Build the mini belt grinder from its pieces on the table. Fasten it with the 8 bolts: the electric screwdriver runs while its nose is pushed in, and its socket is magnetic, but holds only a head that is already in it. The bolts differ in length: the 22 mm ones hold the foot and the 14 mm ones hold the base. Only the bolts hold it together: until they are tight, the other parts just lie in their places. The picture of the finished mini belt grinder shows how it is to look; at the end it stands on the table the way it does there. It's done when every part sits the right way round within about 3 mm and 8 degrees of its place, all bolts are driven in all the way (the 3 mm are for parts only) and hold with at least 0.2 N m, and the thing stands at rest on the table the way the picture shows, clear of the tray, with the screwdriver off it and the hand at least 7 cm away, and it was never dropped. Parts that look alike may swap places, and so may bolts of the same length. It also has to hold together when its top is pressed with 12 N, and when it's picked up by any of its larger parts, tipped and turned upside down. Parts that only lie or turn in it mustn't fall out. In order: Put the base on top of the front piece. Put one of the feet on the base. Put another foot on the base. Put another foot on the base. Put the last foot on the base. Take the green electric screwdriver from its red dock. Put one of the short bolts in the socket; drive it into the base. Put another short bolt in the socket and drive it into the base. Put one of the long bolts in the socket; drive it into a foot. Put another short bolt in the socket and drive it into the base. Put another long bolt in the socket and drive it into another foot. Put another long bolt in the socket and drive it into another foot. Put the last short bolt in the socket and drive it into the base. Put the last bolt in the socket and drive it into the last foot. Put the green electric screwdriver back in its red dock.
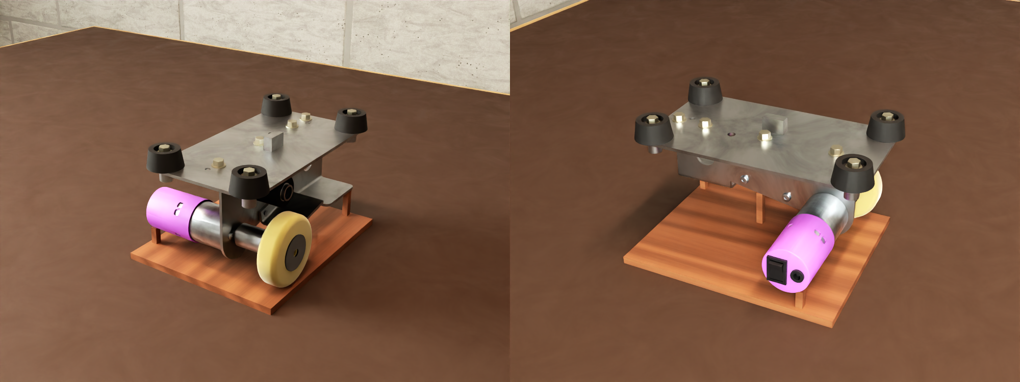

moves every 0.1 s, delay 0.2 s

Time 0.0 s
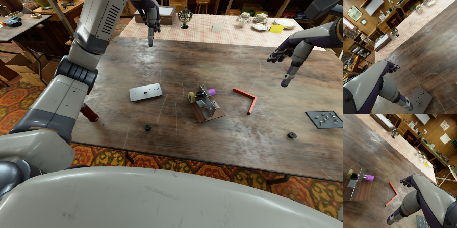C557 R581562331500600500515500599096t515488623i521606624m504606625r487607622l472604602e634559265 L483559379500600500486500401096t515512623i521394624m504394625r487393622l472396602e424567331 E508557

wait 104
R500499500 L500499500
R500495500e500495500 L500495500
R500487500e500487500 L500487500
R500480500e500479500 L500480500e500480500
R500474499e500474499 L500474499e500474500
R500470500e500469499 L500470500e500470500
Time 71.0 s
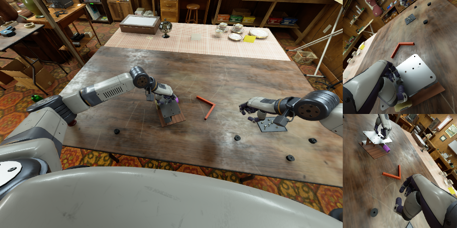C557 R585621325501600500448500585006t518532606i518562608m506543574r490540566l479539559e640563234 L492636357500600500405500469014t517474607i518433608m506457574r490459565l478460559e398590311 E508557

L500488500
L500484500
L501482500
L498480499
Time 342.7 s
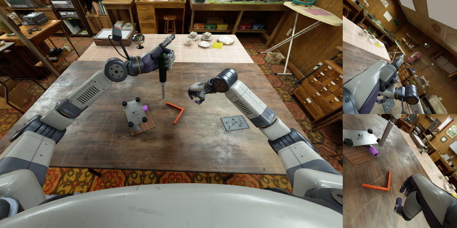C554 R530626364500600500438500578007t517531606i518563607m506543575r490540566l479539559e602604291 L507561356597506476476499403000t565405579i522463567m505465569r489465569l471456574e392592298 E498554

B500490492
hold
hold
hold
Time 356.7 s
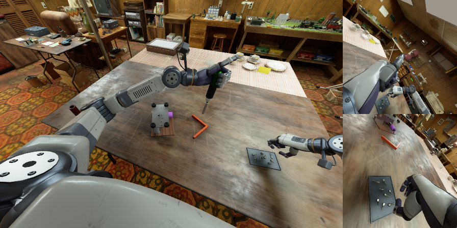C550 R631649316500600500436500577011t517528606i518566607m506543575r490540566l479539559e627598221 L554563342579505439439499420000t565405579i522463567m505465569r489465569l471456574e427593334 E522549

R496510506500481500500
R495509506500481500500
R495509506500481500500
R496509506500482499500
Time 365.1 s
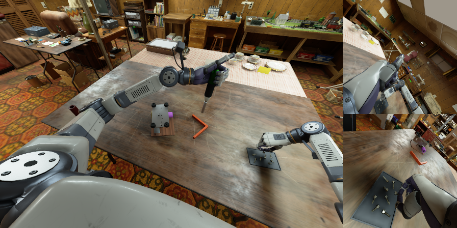C550 R623658321498600494405500530000t518539605i519553608m506545564r490542557l478541552e619600247 L553561342580502439439500420000t565405579i522463566m505465569r489466569l471457574e425594333 E522549

R481483508490515505500 L508502496
R479483509490515506500 Li500498494m500497493
R478484509490515507500
R478484509490514507500
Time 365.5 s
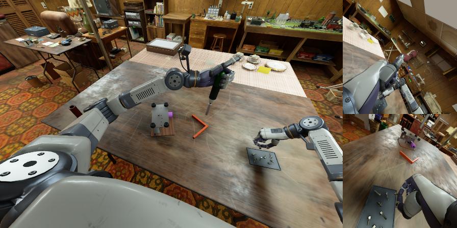C550 R615652324490598482413500549000t518540606i519553608m506545563r490543556l478542551e618601247 L557562340579502439439500421000t565405579i522463566m505465569r489466568l472457574e429594334 E522549

R478485509489514508500 L500499500
R479486509489514509500 Lr500498494
R478487509490514510500
R478487509491513511500
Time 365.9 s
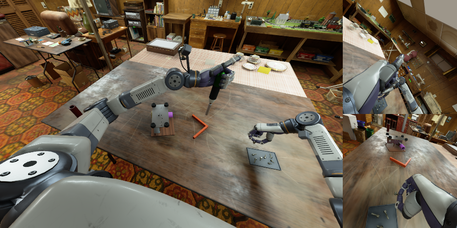C550 R606645328475592472425500566000t518540606i519553608m506545563r490543556l478542551e617601249 L557562340579502439439500420000t565405579i522464566m505466568r489466568l472457574e429594334 E522549

R479488508491513511500
R478488509491513511500i505480483
R478488509491512512500e497504501 Lm500497493
R477488508492512513500
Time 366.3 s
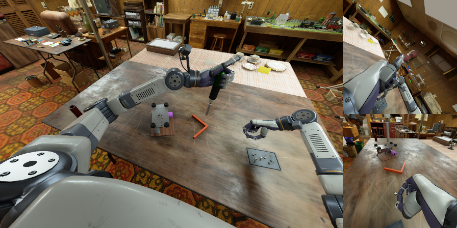C550 R596639331455583466439499579000t518540606i519553608m506545563r490543556l478542551e615603251 L557562340579502439439500420000t565405579i522464566m505466568r489466568l472457574e429594334 E522549

R478489507493512513500
R477490507493512514500t503519487
R478489507493512514500 Li500497494
R478489506494512514500
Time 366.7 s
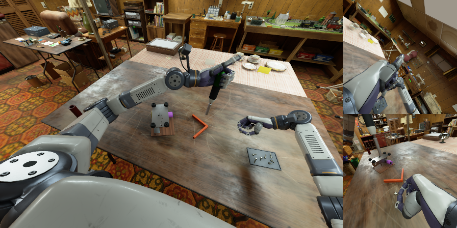C550 R586634335436569467454499589000t518540606i519553608m506545563r490543556l478542551e613605251 L557562340579502439439500420000t565405579i522464566m505466568r489466568l472457574e429594334 E522549

R478490507495512514500
R477492507495512515500
R477493507496511515500
R476494507497511516500
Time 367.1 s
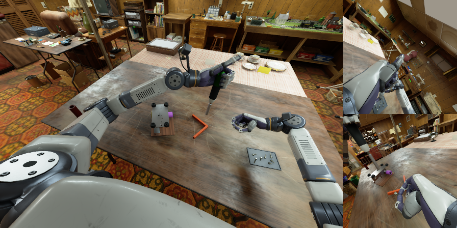C550 R576629338418552474470499595000t518540606i519553608m506545563r490543556l478542551e610611248 L557562340579502439439500421000t565405579i522464565m505466568r489466568l472457574e429594334 E522549

R476495507497511516500t503519488
R476496507497511516500
R475495507497510516500
R473496508498509517500
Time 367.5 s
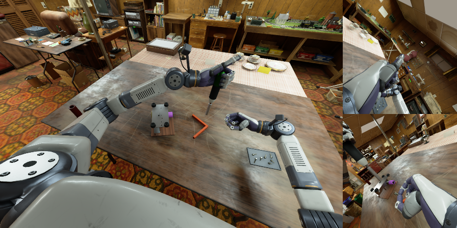C550 R566626342406531486485499599000t518540606i519553608m506545563r490543556l478542551e605618244 L557562340579502439439500420000t565405579i522464565m505466568r489466568l472457574e429594334 E522549

R473498508498507518500
R472500509499504518500
R474501508499503517500i505480482
R476501507500502515500
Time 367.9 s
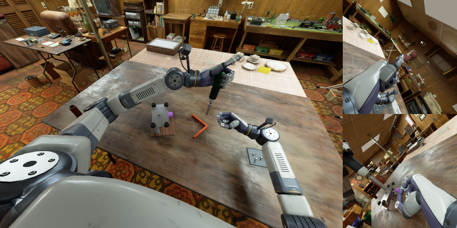C550 R555623346400507496496500600000t518540606i519553608m506545563r490543556l478542551e596625242 L557562340579502439439500420000t565405579i522464565m505466568r489466568l472457574e429594334 E522549

R479501506500502513500
R482500505500502511500
R487500504499502508500
R490501503499501506500
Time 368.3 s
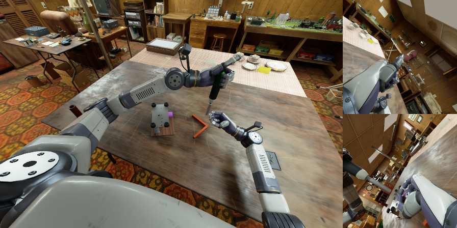C550 R546623349401487499499500600000t518540606i519553608m506545563r490543556l478542551e584630243 L557562340579502439439500420000t565405579i522464565m505466568r489466568l472457574e429594334 E522549

R494500502500500504500
hold
hold
hold
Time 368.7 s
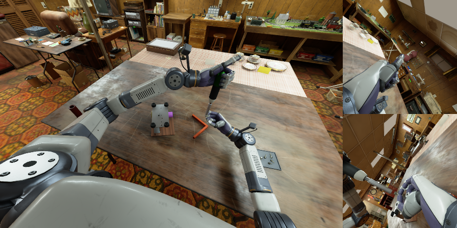C550 R542623350402479500500500600000t518540606i519553608m506545563r490543556l478542551e579632244 L557562340579502439439500420000t565405579i522464565m505466568r489466568l472457574e429594334 E522549

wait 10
R499499500
R498497500
R496495500t503519489
R496495500
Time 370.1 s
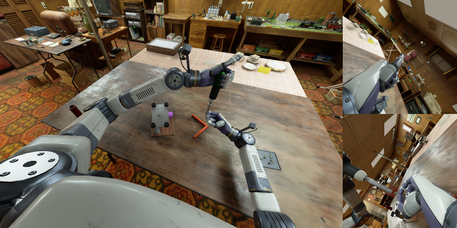C550 R542623350402479500500500600000t518540606i519553608m506545563r490543556l478542551e579632244 L557562340579502439439500420000t565405579i522464565m505466568r489466568l472457574e429594334 E522549

R498495500
R500495500i505479481e504498499
R500495500
R500495500
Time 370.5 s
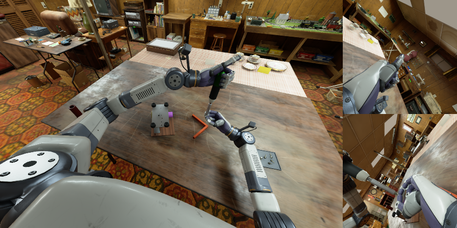C550 R541621350402479500500500600000t518540606i519553608m506545563r490543556l478542551e579632244 L557562340579502439439500420000t565405579i522464565m505466568r489466568l472457574e429594334 E522549

R499494501
R499493501
R499493501
R500493501
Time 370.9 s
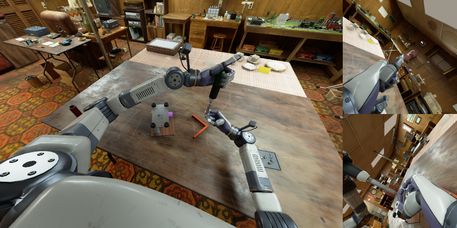C550 R541620350402479500500501600000t517540606i519553608m506545563r490543556l478542551e580632244 L557561340579503439439500420000t565405579i522464565m505466568r489466568l472457574e429594334 E522549

R500494501t505519488
R499495501
R498497501
R499497501
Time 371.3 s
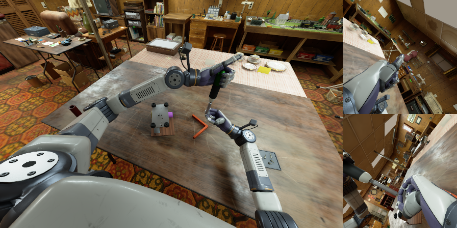C550 R541618351402479500500500600000t516540606i519553608m506545563r490543556l478542551e580632244 L557561341580503439439500420000t565405579i522464565m505466568r489466568l472457574e429593334 E522549

R501498501
R502499500
R501499499
R500499498
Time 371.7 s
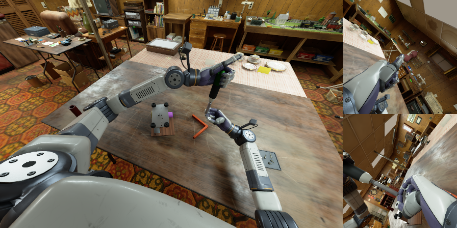C550 R541617351402479500500500600000t517540606i519553608m506545563r490543556l478542551e580632245 L557561341579504439439500420000t565405579i522464565m505466568r489466568l472457574e429593334 E522549

R499499498
R500501498
R500503499
hold
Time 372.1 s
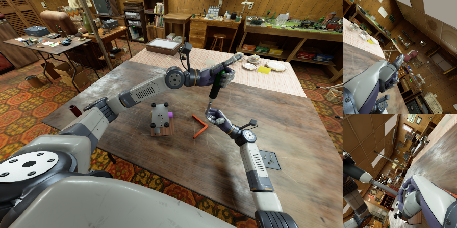C550 R541618351402479500500500600000t517540606i519553608m506545563r490543556l478542551e580632244 L557561340579503439439500421000t565405579i522464565m505466568r489466568l472457574e429593334 E522549

R500501500
hold
hold
hold
hold
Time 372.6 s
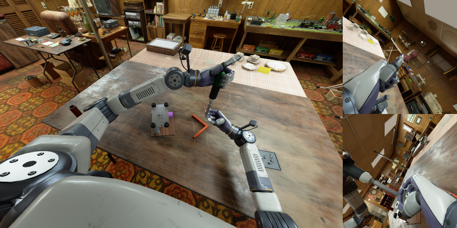C550 R541619350402479500500500600000t517540606i519553608m506545563r490543556l478542551e580632244 L557562340579503439439500421000t565405579i522464565m505466568r489466568l472457574e429594334 E522549

Rt505518489
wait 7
Ri505480480
hold
hold
hold
hold
Rt504517490i505480483
R500500500t502509496i502489492
R500501499t500499500i500501500
Rt500497500i500502500
Rt500495500i499505500
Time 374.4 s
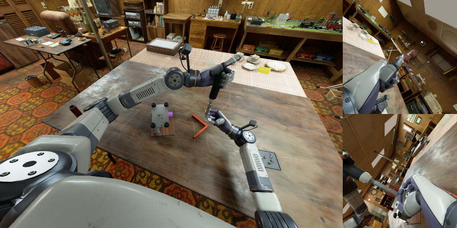C550 R541619351402479500500500600000t518539606i519553608m506545563r490543556l478542551e580632244 L557562340579503439439500421000t565405579i522464565m505466568r489466568l472457574e429594334 E522549

R502501500t500491501i499510500m500499503r500498502l501499502
R505502500t500494501i499508500m500499506r500498504l500499503 Lr500498494
R511502500t500497500r500498507l501498506
R518502500m500500506l500499503 L500499500500500500500
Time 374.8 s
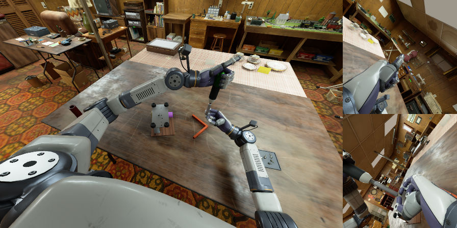C550 R541619350402479500500500600004t518533607i518560608m506544564r490542557l478541552e580632244 L557562340579502439439500420000t565405579i522464565m505466568r489466568l472457574e429594334 E522549

R521501502501499497500m500500506r500500503
R518500505502496493500r500500502l500500502
R510498508504492489500m500500503r500500502 L495500501
R500497510505490486500 L486502504
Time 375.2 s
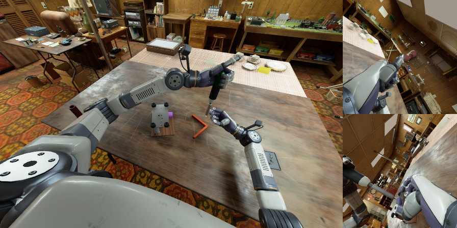C550 R548620351402482499499499600007t518532606i518563608m506543572r490541563l478540556e583630245 L557562341580502439439500420000t565405579i522464565m505466568r489467567l472457574e429594334 E522549

R493497511505489485500r500500502l501500502 L476503507
R491496511505489484500r500499502l501499502 L469504509501500500500
R491496511505489483500 L465505511
R492496511506489483500 L463506512
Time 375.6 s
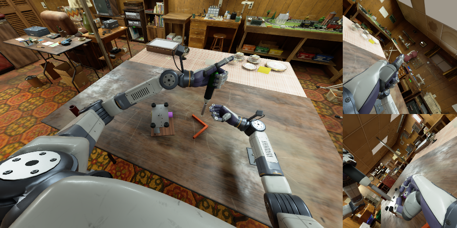C550 R548620354401501484484495599007t518531606i518563608m506544574r490541565l478540559e588623255 L550563343580502440440500420000t565405579i522464565m505466568r489467567l472457574e425595332 E522549

R492496511506489484500 L462506512
R492496511505489484500 L461506511501501500500m500496493
R491497510505489484500 L462506511i500497494
R491497510505489484500 L462506512501500500500
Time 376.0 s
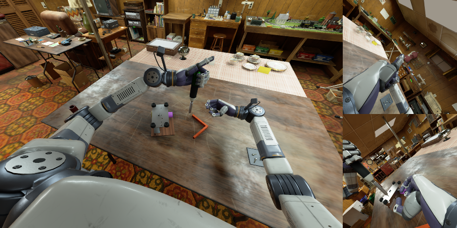C550 R545619358408525470468493594007t518531606i518563608m506544574r490540566l479539560e590614267 L535566347580502440440500420000t565405579i522464565m505466568r489467567l472457574e414598326 E522549

R490496511506489484500 L461506513501500500500e478501483
R491496511506490484500 L461507512
R490496511506490484500 L462509511l500501498
R490497510506489484500 L463511511
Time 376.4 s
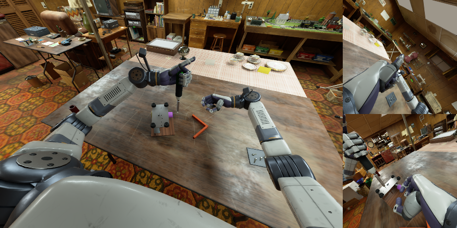C550 R542619362422547460452495588007t518531606i518563608m506544574r490540566l479539560e589603279 L519569353580502440440501420000t565405579i522465565m505466567r489467567l472458574e404600318 E522549

R488498510509489486500 L465512511
R488500509511489488500 L468512511
R487500508513489489500 L475513508
R486500508513489489500 L483514505e494502492
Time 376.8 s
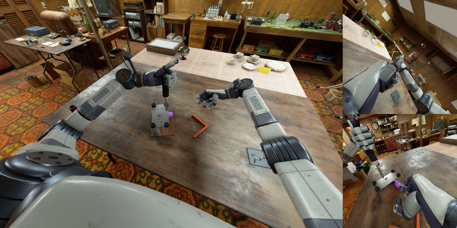C550 R538619366440566455439497579007t518531606i518563608m506544574r490540566l479539560e584592288 L504574357580502440440501420000t565405579i522465565m505466567r489467567l472458573e397601311 E522549

R485501509514489490500 L491515502
R486502509514489490500e491485509 L497514500
R486502508514489490500e495483508 L500510500
R486501508514490491500e495483507
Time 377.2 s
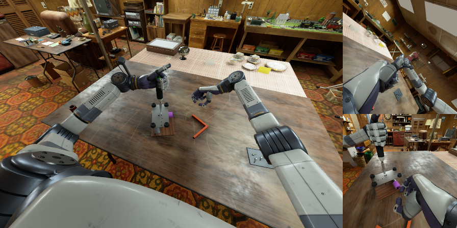C550 R533620370458582461426494567007t518531606i518563608m506544574r490540566l479539560e578585293 L498579359580502439439501420000t565405579i522465565m505466567r489467567l472458573e395602307 E522549

R486501507514490491500e494484506
R486502507514489491500e494485506
R486502507513489490500 L500500499501500501500
R486502508513490490500e494489505
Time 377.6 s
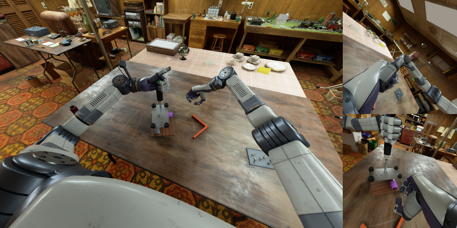C550 R528622374475593473416493554007t518531606i518563608m506544574r490540566l479539560e575580296 L498582359580502439439501421000t565405579i522465565m505466567r489467567l472458573e395604306 E522549

R486502507512490491500
R489502506511491493500e497489503
R491502504510493494500
R494501504509494494500e501490502
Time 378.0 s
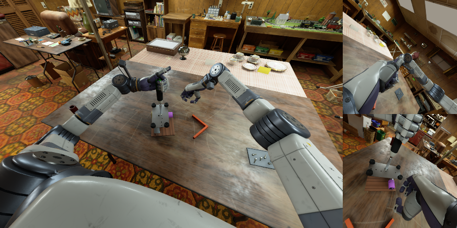C550 R523622377491599488408497539007t518531606i518563608m506544574r490540566l479539560e572574298 L498582359579502439439501421000t565405579i522465565m505466567r489467567l472458573e395603306 E522549

R494501503507495496500
R495500502505496497500
R497501501503497498500
L500499500
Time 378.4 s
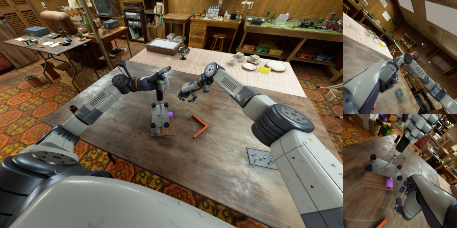C550 R521623380499600499405499531007t518531606i518563608m506544574r490540566l479539560e572570299 L498582359580502439439502421000t565405579i522465565m505466567r489467567l472458573e395603307 E522549

hold
hold
hold
hold
hold
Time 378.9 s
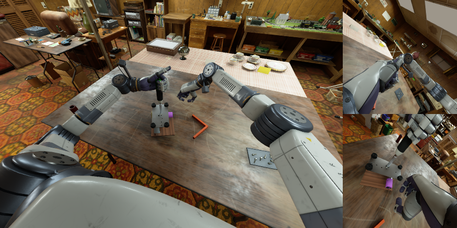C550 R520623380500600500404500530007t518531606i518563608m506544574r490540566l479539560e571570299 L498581359580502439439501421000t565405579i522465565m505466567r489467567l472458573e395603307 E522549

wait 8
L500500501
L500501502
L500502502
L500503501
hold
hold
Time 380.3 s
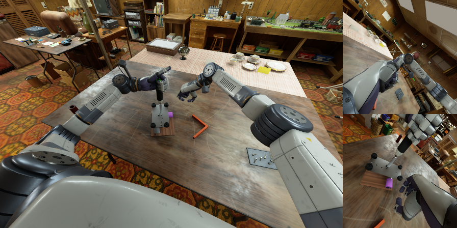C550 R520623380500600500404500530007t518531606i518563608m506544574r490540566l479539560e571570299 L498582360579502439439502421000t565405579i522465565m505466567r489467567l472458573e396604307 E522549

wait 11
L500500500
L499501500
L499502500
L499502501
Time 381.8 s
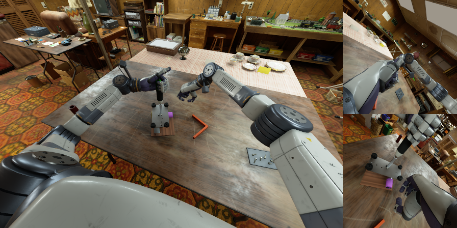C550 R520623380500600500404500530007t518531606i518563608m506544574r490540566l479539560e571570299 L498583360579502439439502421000t565405579i522465565m505466567r489467567l472458573e396604307 E522549

L500502500
L500502500
L500502499
L500503500
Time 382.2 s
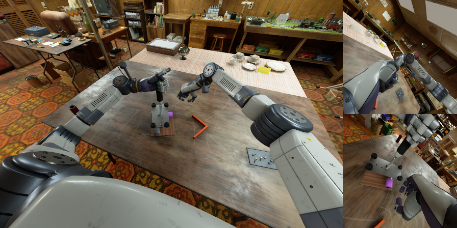C550 R520623380500600500404500530007t518531606i518563608m506544574r490540566l479539560e571570299 L497584360579502439439501421000t565405579i522465565m505466567r489467567l472458573e396604306 E522549

L500503500
L500503500
L500503499
L500503499
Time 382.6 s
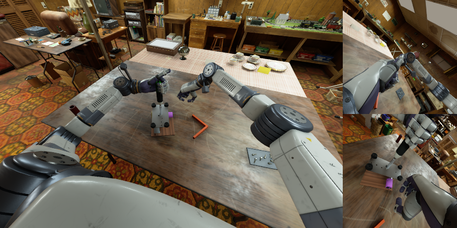C550 R520623380500600500404500530007t518531606i518563608m506544574r490540566l479539560e571570299 L497585361580502439439501420000t565405579i522465565m505466567r489467567l472458573e396605306 E522549

L500503499
L500503500
L500499500
L500499501
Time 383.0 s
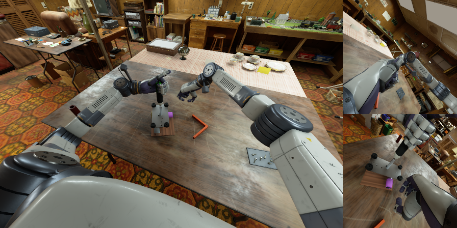C550 R520623380500600500404500530007t518531606i518563608m506544574r490540566l479539560e571570300 L497586360580503439439502420000t565405579i522465565m505466567r489467567l472458573e397605306 E522549

hold
hold
hold
hold
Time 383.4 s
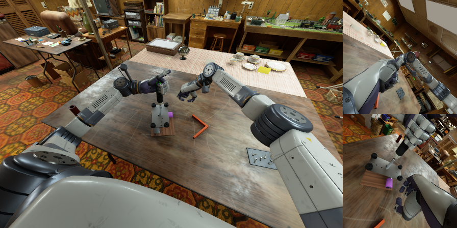C550 R520623380500600500404500530007t518531606i518563608m506544574r490540566l479539560e571570299 L497586360580502439439501421000t565405579i522465564m505466567r489467567l472458573e397605306 E522549

hold
L500502500
L500503500
L499504500
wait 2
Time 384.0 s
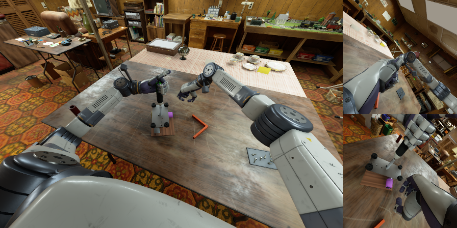C550 R520623380500600500404500530007t518531606i518563608m506544574r490540566l479539560e571570300 L497586361580503439439502420000t565405579i522465564m505466567r489467567l472458573e397605306 E522549

L500503501
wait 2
Le508511496
L500504501
hold
